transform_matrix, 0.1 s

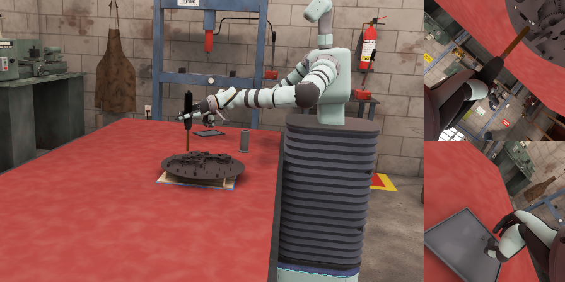R 582 -163 29, 1 0 -100, 76 -65 1, 6, tips 15 26 90, 15 53 92, 5 37 62. L 566 528 215, 49 85 -16, -82 52 24, 0, tips 20 -58 97, 16 -61 105, 4 -33 103. Base. Camera 225 1936 501, 15 -96 -25, -98 -17 5
right matrix: 0.645 0.764 0.009 0.582 0.764 -0.645 0.001 -0.163 0.007 0.006 -1.000 0.029; gripper: 0.006; thumb: 0.015 0.026 0.090; index: 0.015 0.053 0.092; middle: 0.005 0.037 0.062
left matrix: -0.291 -0.819 0.494 0.566 -0.010 0.519 0.855 0.528 -0.957 0.244 -0.159 0.215; gripper: 0.000; thumb: 0.020 -0.058 0.097; index: 0.016 -0.061 0.105; middle: 0.004 -0.033 0.103
base: 0.000 0.000 0.000

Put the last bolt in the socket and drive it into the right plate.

right matrix: 0.801 0.599 -0.001 0.581 0.599 -0.801 -0.001 -0.162 -0.001 0.001 -1.000 0.027
left matrix: -0.293 -0.818 0.494 0.566 -0.014 0.521 0.854 0.528 -0.956 0.243 -0.163 0.216; thumb: 0.021 -0.073 0.086; index: 0.017 -0.048 0.101; middle: 0.004 -0.031 0.101
